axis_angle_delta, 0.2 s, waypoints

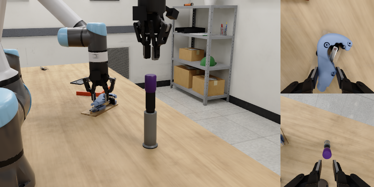R 476 -357 1055, 0 0 -100, 30 -96 0, 28. L 415 15 821, 0 -1 -100, 86 -51 0, 44. Camera 148 -1066 1163, 37 89 -29, 92 -38 0

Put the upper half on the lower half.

left position: 0.0 0.1 -0.1; rotation: 0.42 -0.83 0.38 0.1; gripper: 3.4
